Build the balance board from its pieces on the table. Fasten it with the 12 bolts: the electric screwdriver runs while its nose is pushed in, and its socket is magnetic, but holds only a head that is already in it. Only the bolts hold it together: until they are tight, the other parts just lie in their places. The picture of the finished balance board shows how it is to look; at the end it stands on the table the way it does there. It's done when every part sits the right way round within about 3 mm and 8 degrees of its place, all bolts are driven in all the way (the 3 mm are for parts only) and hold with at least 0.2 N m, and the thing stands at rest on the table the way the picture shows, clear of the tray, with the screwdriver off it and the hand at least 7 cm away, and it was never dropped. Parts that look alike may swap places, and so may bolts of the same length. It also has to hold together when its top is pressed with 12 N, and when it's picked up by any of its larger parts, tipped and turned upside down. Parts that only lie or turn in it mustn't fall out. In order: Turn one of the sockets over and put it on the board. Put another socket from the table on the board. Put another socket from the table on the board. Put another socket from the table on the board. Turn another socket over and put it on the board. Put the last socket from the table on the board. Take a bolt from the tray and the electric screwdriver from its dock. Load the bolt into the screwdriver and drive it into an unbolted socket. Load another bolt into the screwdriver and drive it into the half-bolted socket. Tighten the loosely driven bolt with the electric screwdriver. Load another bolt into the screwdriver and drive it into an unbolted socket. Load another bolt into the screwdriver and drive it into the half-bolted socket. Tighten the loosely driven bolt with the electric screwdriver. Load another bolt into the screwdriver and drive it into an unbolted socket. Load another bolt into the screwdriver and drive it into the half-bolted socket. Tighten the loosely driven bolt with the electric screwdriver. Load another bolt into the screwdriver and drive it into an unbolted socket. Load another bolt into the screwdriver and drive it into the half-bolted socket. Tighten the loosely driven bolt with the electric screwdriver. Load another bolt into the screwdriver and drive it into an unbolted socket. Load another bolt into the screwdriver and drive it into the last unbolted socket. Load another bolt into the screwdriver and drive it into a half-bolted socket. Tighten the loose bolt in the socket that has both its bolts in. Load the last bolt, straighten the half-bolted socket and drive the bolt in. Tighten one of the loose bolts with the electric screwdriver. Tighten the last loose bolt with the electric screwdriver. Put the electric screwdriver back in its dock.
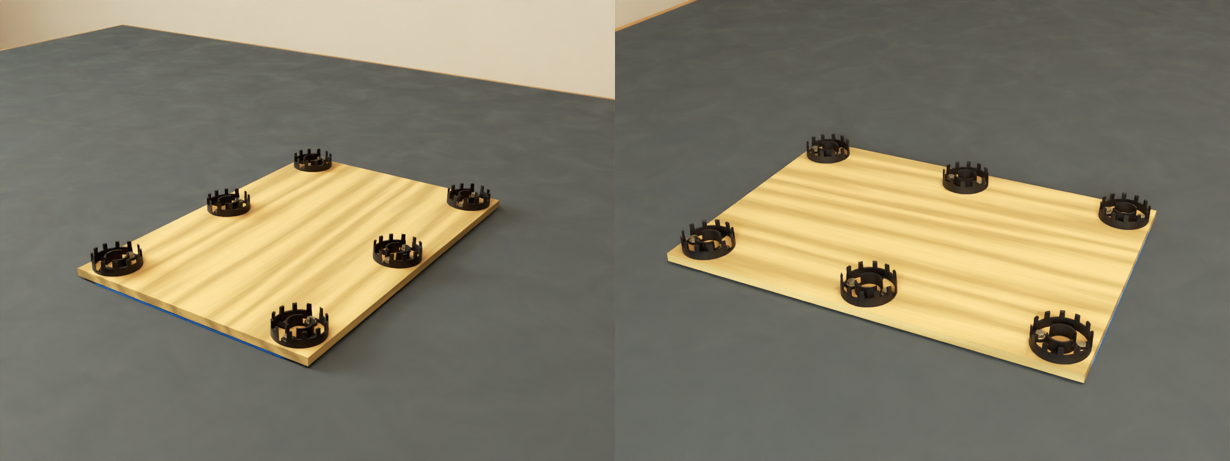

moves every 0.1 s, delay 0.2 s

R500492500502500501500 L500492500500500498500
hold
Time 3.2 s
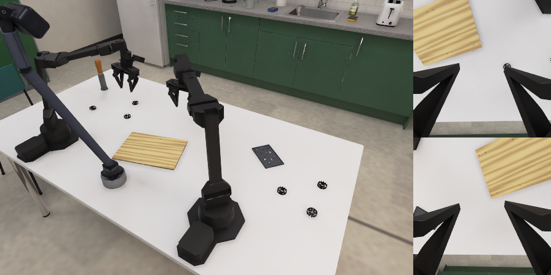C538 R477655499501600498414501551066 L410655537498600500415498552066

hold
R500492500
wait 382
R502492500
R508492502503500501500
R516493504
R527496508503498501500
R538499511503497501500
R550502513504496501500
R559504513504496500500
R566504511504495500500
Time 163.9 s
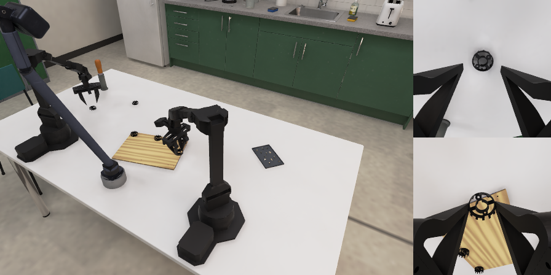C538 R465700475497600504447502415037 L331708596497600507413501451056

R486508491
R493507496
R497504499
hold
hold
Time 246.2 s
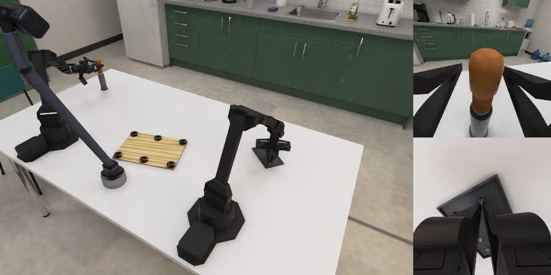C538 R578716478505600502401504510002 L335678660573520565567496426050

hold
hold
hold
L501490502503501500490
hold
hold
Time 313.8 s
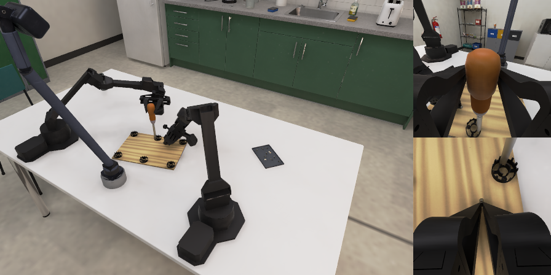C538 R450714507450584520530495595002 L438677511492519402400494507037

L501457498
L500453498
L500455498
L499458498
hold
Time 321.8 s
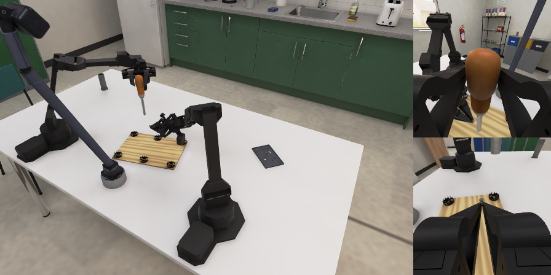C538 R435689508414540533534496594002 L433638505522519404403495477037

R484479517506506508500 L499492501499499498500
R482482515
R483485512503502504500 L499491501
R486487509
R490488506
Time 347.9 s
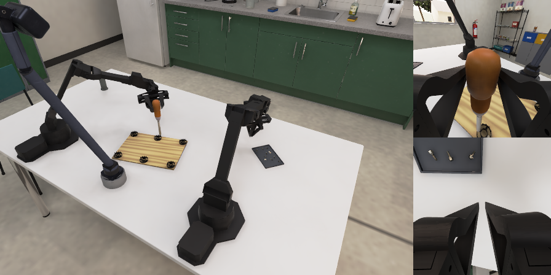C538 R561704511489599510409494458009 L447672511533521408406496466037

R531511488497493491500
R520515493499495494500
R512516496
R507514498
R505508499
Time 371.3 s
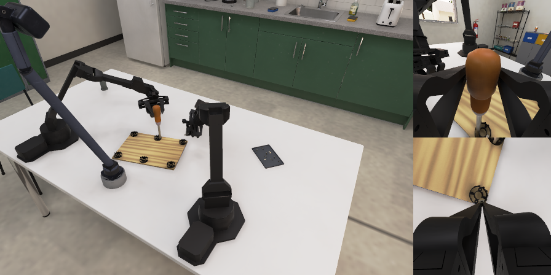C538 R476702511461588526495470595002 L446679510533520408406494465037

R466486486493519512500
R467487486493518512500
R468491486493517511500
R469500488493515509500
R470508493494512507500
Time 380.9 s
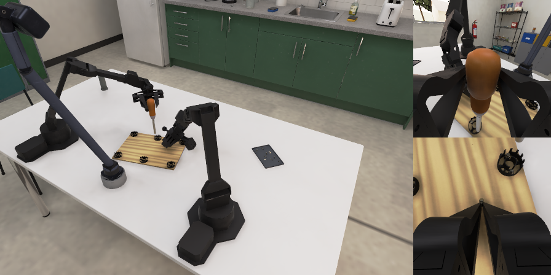C538 R450713503452584525539495592002 L440672513533520408406494466037

hold
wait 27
L501491496
L501494494
L502497493
L502499492
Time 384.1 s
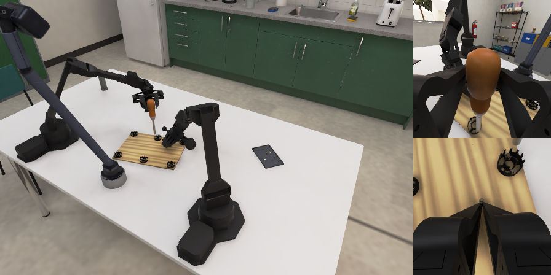C538 R450713503452584525539495592002 L440673513533520408406494465037

L502498493
L502497495
hold
hold
L501491498
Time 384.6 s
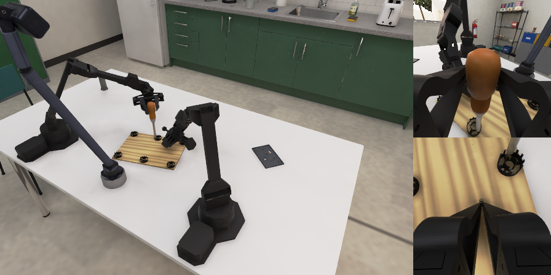C538 R450713503452584525539495592002 L440675511533520408406494466037

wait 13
L501491498
L501492498
L500493498
L500493499
L500493500
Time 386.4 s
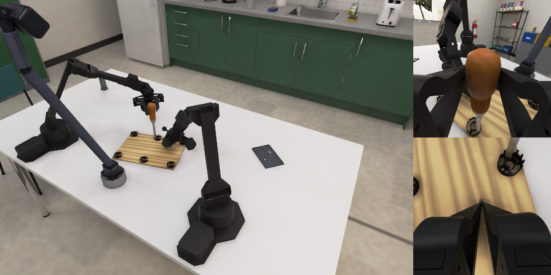C538 R450713503452584525539495592002 L440676511532520408406494466037

hold
L500493500
hold
hold
hold
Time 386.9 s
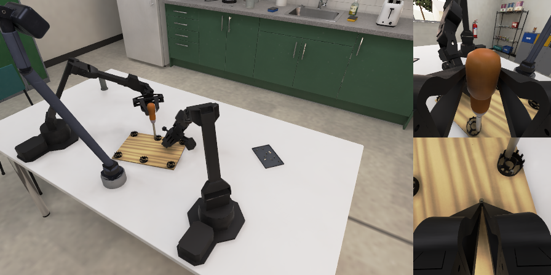C538 R450713503452584525539495592002 L440677511533520408406494466037

hold
hold
hold
hold
hold
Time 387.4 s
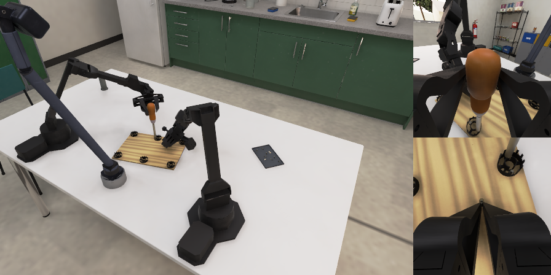C538 R450713503452584525539495592002 L440677511533520408406494466037

hold
hold
hold
hold
hold
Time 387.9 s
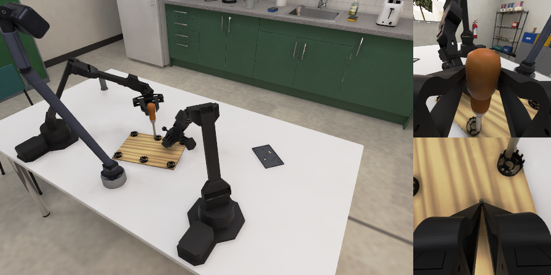C538 R450713503452584525539495592002 L440677512533520408406494466037

hold
L500495499
L499498500500500499500
L499501500
L498504500501500500500
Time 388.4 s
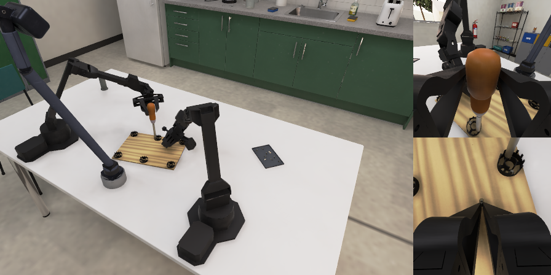C538 R450713503452584525539495592002 L440677512533520408406494466037

L498506500
L498508500501500501500
hold
L499507500
hold
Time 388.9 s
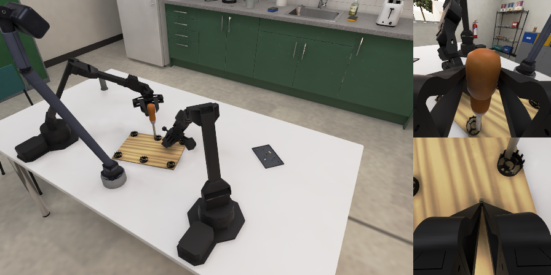C538 R450713503452584525539495592002 L439678512533520408406495465037

hold
hold
hold
hold
hold
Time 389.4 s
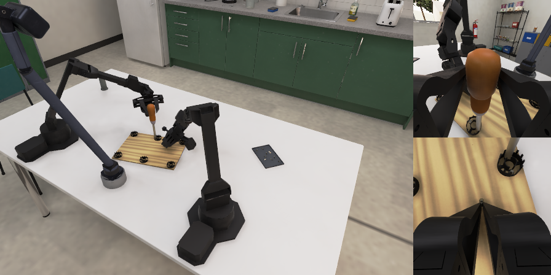C538 R450713503452584525539495592002 L439678512533520408406494465037

L499506500
hold
hold
L499506500
hold
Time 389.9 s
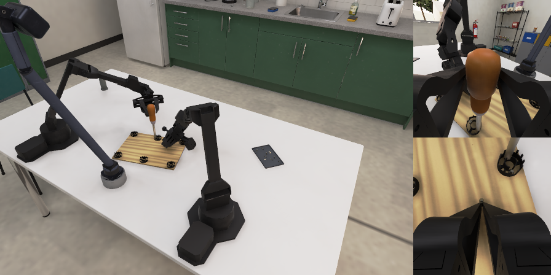C538 R450713503452584525539495592002 L439678512533520408406494465037

L499506499
hold
hold
hold
hold
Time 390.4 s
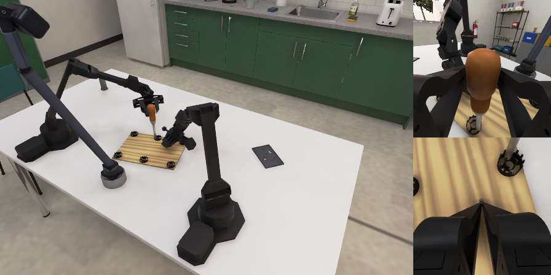C538 R450713503452584525539495592002 L439679512533520408406494465037

hold
hold
hold
hold
hold
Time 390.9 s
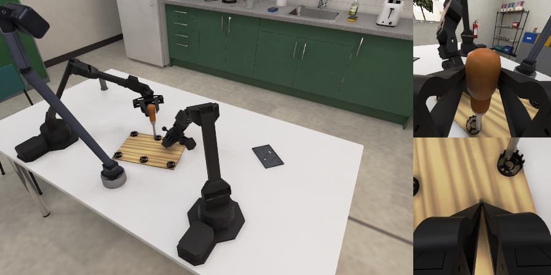C538 R450713503452584525539495592002 L439679512533520408406494465037

hold
L498506499
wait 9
L499506499
hold
hold
L499497499502500499500
L500485499502500497500
L501478499501500495500
L501473500
L501470500501500494500
L501463500
L501458499
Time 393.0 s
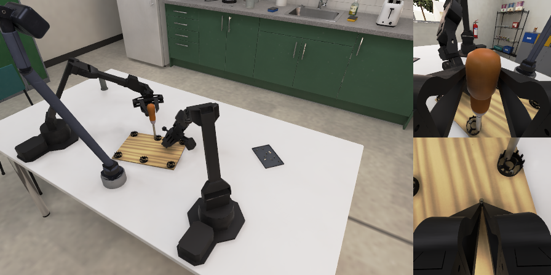C538 R450713503452584525539495592002 L439678512533520408406494465037

L501452499500500494500
L501451500
L501458500
hold
hold
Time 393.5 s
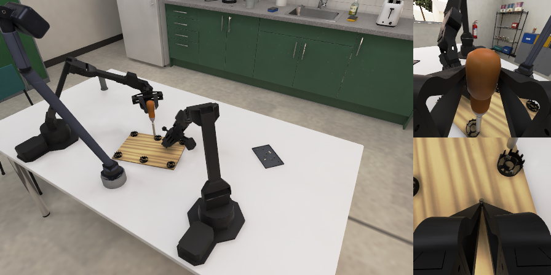C538 R450713503452584525539495592002 L439672511533520408406494465037

hold
hold
hold
hold
hold
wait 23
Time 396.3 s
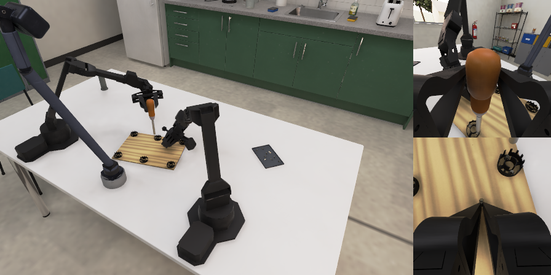C538 R450713503452584525539495592002 L439671511533520408406494465037

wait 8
R499493500 L501471500
R502486501502501501500 L500467500
R503479501502501502500 L500459500
R503472501502501504500 L499448499
R500465502503500506500 L498435499
R496463501503499509500 L496424500
R489463499503497513500 L492415499
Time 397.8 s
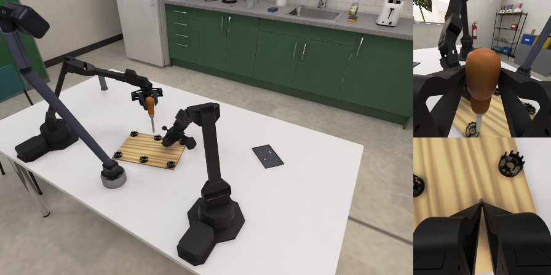C538 R450711502452584524539496592002 L439667511533520408406493465037

R482464498503497517500 L486411498501499492500
R478467499503498521500 L481413496
R475472501503499523500 L479419494
R476471505504500524500 L479434492
R477470509506502524500 L482452491500500495500
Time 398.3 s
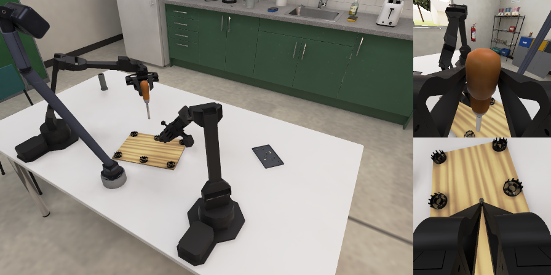C538 R445702501436574522535501594002 L436645510534520408407494465037

R482470514507504524500 L488472491500500496500
R487469519509506523500 L495490492499500498500
R490467523511508522500 L498499492
R489465526512508520500 L499500492
R488467525511508517500 L499497493
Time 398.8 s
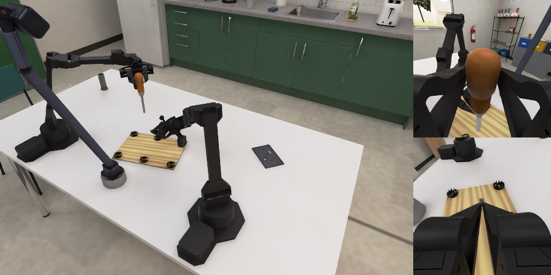C538 R436691505417546531536502593002 L433637509534520408407494464037

R487471524509507514500 L499494495
R484474521508506510500
R481478517506504507500
R481482512
R483485508503501503500
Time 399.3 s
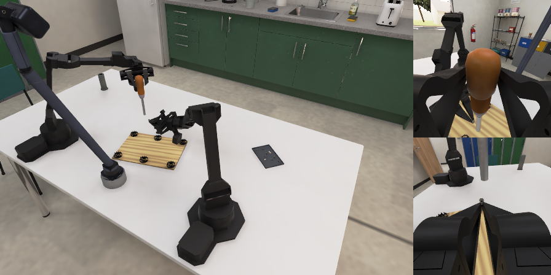C538 R432684513414529543544499590002 L433639508534520408407494464037

R488486506
R492488505502500502500
hold
hold
hold
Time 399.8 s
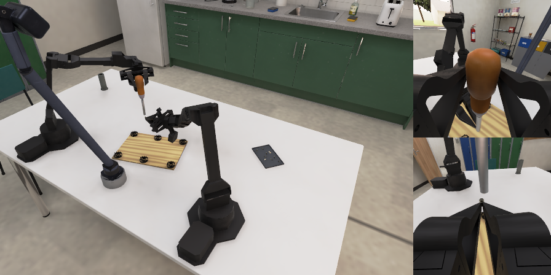C538 R429683515415528544545499589002 L433639508534520408407494464037

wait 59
L499490497
L499491495
L499492494
L499493492
L499493493
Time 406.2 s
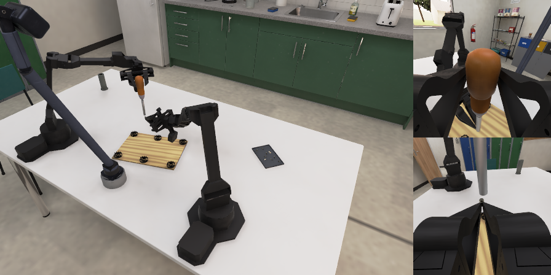C538 R429683515414528544545499589002 L433640507534520408407494464037

L499494495
L499494497
L499494497
hold
L499493497
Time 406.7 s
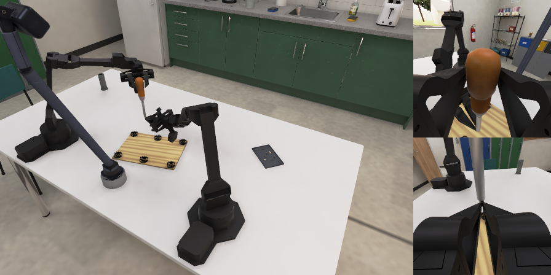C538 R429683515414528544545499589002 L433641506534520408407494464037

hold
hold
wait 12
L498490497500498497500
L498489497500495497500
L498489497500491496500
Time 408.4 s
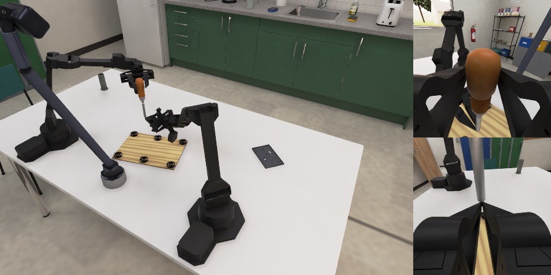C538 R429683515414528544545499589002 L433642506534520408407494464037

L498487497501487495500
L498487498501484495500
L498487498501482495500
L498488499501482495500
R497485502502500503500 L498487500500483496500
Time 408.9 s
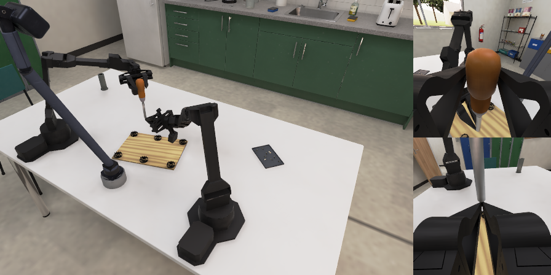C538 R429684515415529543545499589002 L434642507546520413412495453037

L497486499500487496500
L497487499500491496500
R497485502
hold
hold
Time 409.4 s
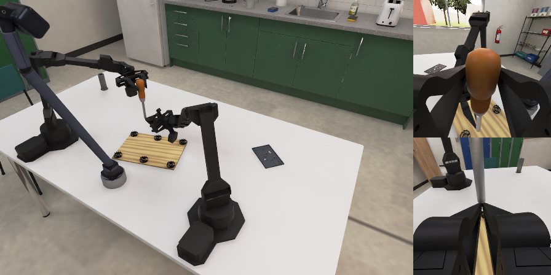C538 R429684515415529543545499589001 L435643508564520425424496435037

hold
hold
hold
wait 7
L497486497500500497500
hold
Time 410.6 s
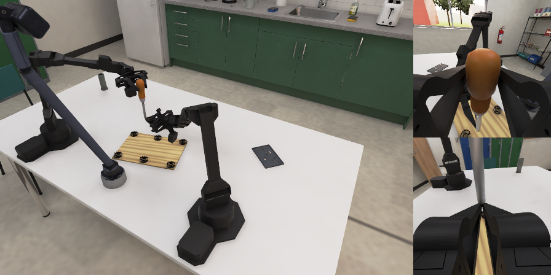C538 R429684515415529544545499589001 L435643508564520426425496434037

hold
hold
hold
hold
hold
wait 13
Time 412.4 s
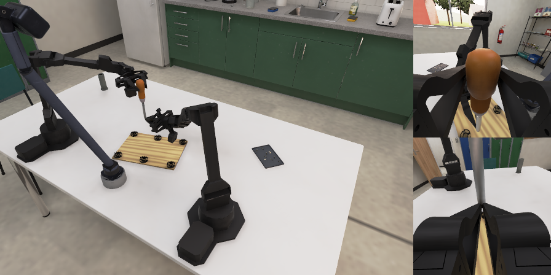C538 R429684515415528544545499589001 L435643508564520426425496434037

hold
hold
hold
hold
hold
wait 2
